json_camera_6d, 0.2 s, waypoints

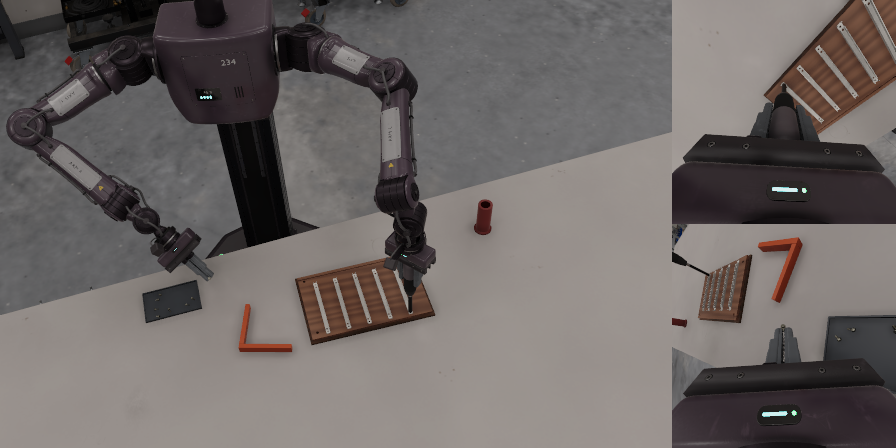R -333 131 1910, 71 67 21, -70 69 16, 2. L 176 127 1753, 7 66 74, -78 -42 45, 31. Base. Camera 2324, -7 -66 -75
{"right": {"position": [-0.333, 0.131, 1.910], "rotation": [0.043, 0.261, -0.964, -0.704, 0.693, 0.156], "gripper": 0.002}, "left": {"position": [0.176, 0.127, 1.753], "rotation": [-0.616, 0.617, -0.489, -0.784, -0.422, 0.454], "gripper": 0.031}, "base": [0.000, 0.000, 0.000]}

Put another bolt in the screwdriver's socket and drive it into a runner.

{"right": {"position": [-0.303, 0.123, 1.904], "rotation": [0.160, -0.258, -0.953, -0.542, 0.783, -0.304], "gripper": 0.000}, "left": {"position": [0.177, 0.131, 1.757], "rotation": [-0.618, 0.613, -0.492, -0.783, -0.424, 0.455], "gripper": 0.000}, "base": [0.000, 0.000, 0.000]}
